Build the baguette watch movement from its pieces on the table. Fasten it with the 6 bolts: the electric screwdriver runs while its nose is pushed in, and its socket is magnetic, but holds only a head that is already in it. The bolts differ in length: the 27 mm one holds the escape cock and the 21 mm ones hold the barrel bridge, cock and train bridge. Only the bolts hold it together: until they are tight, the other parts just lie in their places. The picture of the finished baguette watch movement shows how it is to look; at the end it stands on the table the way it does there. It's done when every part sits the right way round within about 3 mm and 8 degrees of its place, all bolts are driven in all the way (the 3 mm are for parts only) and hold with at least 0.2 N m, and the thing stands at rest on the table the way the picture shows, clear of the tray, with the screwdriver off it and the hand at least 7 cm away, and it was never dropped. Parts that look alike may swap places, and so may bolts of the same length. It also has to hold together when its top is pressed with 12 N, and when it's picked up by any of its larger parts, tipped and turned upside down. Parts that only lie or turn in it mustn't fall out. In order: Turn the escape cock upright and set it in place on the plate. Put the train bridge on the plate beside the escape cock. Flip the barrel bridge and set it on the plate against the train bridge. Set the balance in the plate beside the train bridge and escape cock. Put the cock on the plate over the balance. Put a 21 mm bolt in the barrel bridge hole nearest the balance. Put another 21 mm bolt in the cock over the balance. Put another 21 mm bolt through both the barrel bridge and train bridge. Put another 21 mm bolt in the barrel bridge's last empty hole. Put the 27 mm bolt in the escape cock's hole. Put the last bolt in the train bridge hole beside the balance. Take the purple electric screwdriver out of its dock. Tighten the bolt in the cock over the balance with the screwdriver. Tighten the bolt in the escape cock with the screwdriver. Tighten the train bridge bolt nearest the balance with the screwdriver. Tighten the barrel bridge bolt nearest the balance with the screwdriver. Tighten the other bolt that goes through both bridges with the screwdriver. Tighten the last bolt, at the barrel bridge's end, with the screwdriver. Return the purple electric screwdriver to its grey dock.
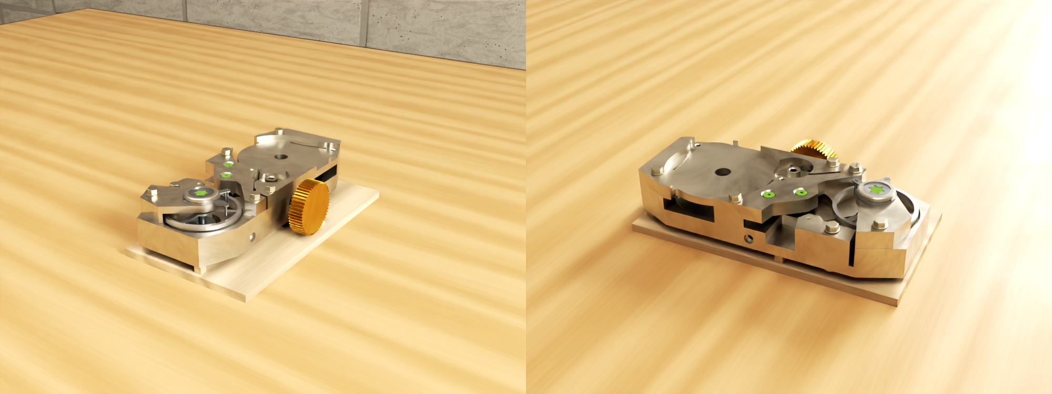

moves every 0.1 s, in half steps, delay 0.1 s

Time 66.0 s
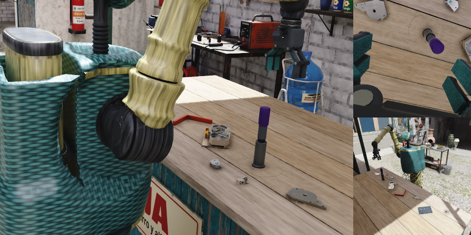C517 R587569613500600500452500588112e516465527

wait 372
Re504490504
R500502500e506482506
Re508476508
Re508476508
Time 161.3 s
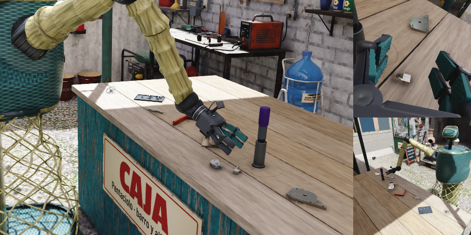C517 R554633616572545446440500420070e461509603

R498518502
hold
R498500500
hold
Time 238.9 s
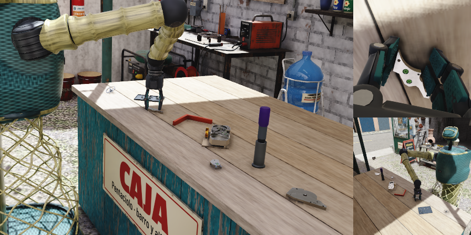C517 R480651791500600500600500493044e496531689

hold
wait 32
R498496500
R500482500500502500500e498494494
R504466496500506500500
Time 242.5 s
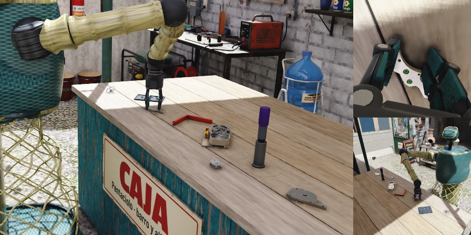C517 R480651791500600500600500492044e496531689

R512450482500516500500
R519444470498526500500e491466456
R527452461498534500500
R531470457500538500500
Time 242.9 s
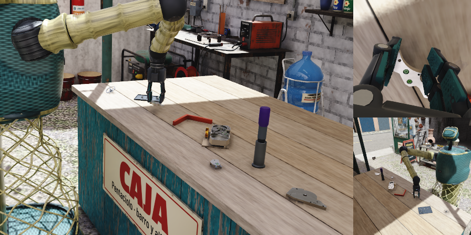C517 R483640786500600500598500478044e495525683

R533480455500538500500
R531486457498538500500e495490456
R531488457498538500500
R529494457498538500500
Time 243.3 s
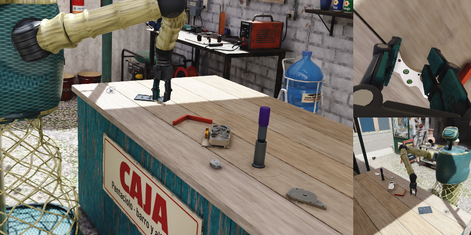C517 R490636777500600500587500451044e493521672

R529494457500538500500
R529494457500538500500e493494458
R531496455498538500500
R531498457498538500500
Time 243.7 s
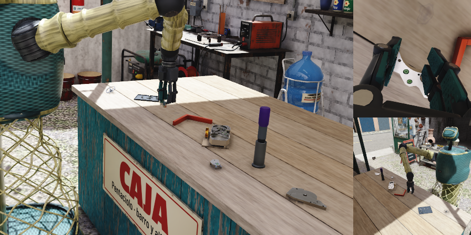C517 R496635767500600500570501429044e492519663

R529498459500538498500e493496462
R529500457500540498500
R531500455498540500500
R531498455498538500500
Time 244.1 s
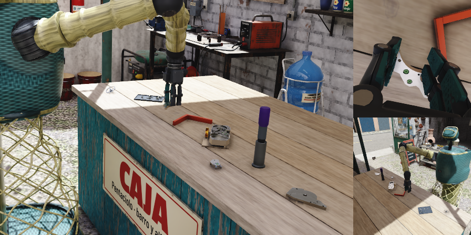C517 R503636758500600500546500411044e490519655

R531496457498538500500
R529496457500538500500e489502462
R529498455500538500500
R529500455500538500500
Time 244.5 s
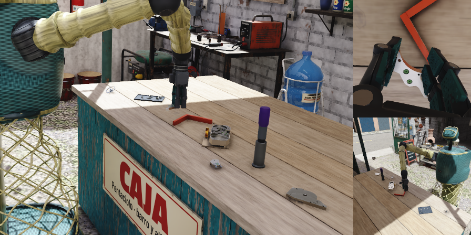C517 R510635749500600500519500402044e488518648

R529498457498538500500
R529498457498538500500e491500468
R531496457500538500500
R531498453500538500500
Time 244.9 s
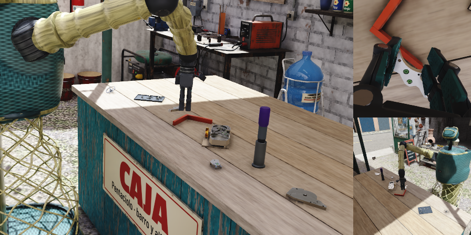C517 R517635739500600500490500400044e486517641

R529500455500538500500
R529498457498538500500
R531496457498538500500e490502474
R531496457500538500500
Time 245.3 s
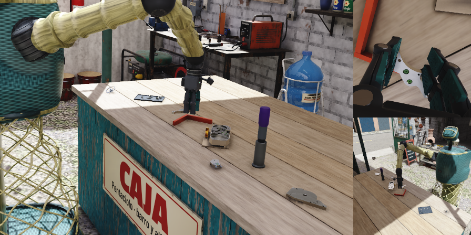C517 R523635729500600500463500407044e483517634

R529500457500540500500
R529498459498538500500
R531498459498538500500
R531498457500538498500e490504474
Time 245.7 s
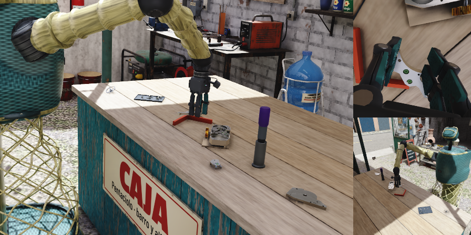C517 R530635720500600500438499422044e481517629

R529498455500538498500
R529498455500538500500
R531498459500538500500
R531498459500538500500
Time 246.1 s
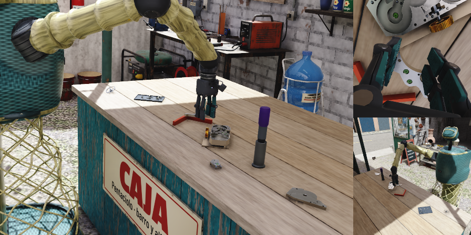C517 R537635711500600500418500443044e479518624

R531496457500538500500e492504482
R529498457500538500500
R529500457498538500500
R531500457498540500500
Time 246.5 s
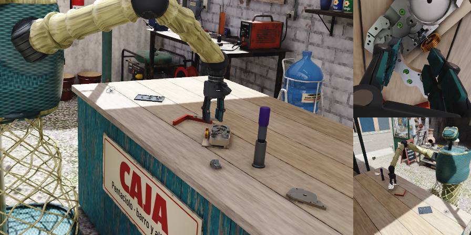C517 R544635701500600500405500469044e477518621

R529502457500540500500e496508484
R527506457500538500500
R529508455500538500500
R529512461500536500500
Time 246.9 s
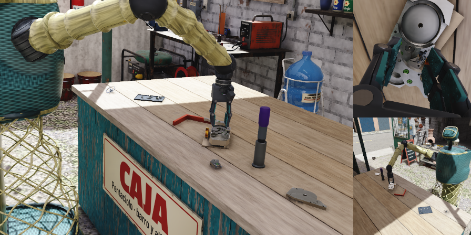C517 R550636692499600500400499497044e476519618

R520518474500526498500
R510522484500514498500
R504514494
hold
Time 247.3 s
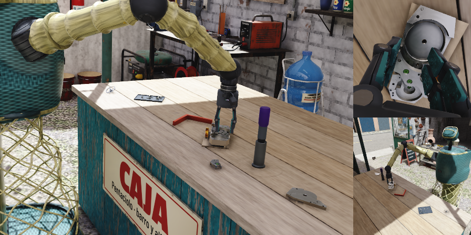C517 R554640687500600500401500514044e477521618

hold
hold
hold
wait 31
R500502500
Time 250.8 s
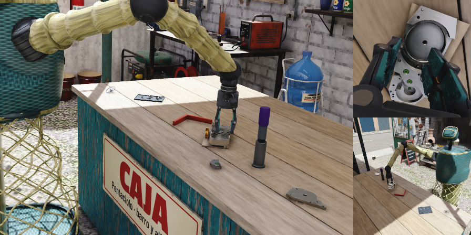C517 R554640687500600500401500514044e477521618

R500506500
R498506502
R498504502
R498504500
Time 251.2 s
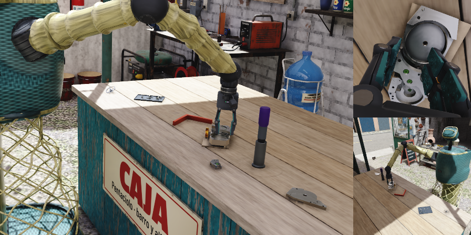C517 R554642687500600500401500514044e477521618

R500502500e500508498
R500502500
hold
hold
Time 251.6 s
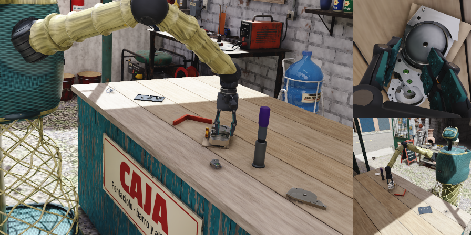C517 R554643686500600500401500514044e477522618

hold
hold
hold
R500498502
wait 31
R498498502
hold
R498498500500502500515
R498498500500502500509
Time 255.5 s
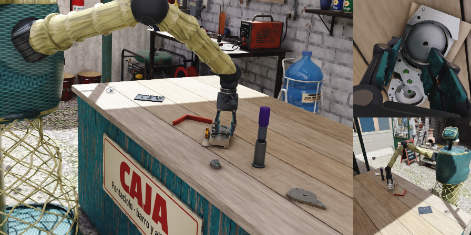C517 R554643687500600500401500514044e477522618

R498498500500500500500
hold
R500500502
hold
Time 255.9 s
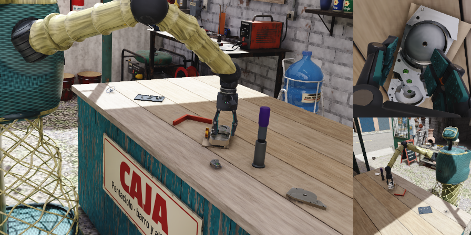C517 R554643687500600500401500514053e477522618

hold
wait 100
R498488500
R498476502
R498458502
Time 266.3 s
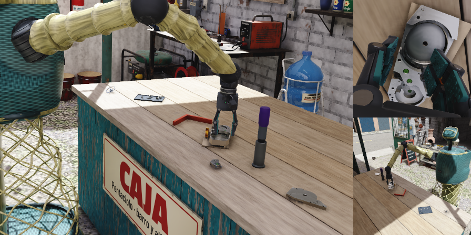C517 R554642687500600500401500514053e477522618

R498446500
R500448500
R500462500e490490492
R500478500
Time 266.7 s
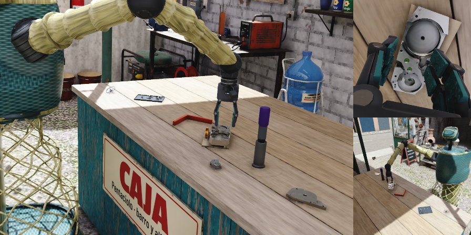C517 R554632687500600500401500514053e474517617

R500492500
hold
hold
hold
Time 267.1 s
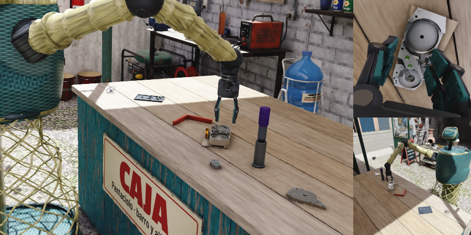C517 R554629686500600500401500514053e473517616

hold
R498500492 B500500492
R493498466500504500500 B500500475
R483498428500510500500 B500500458
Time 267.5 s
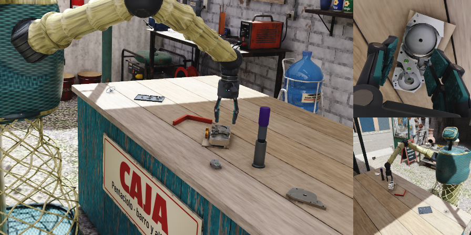C517 R553630682500600500401500516053e472517614

R474498406500512500500e453510431 B500500450
R475500424500510500500 B500500451
R490500474 B500500462
R511498532500498500500 B500500479
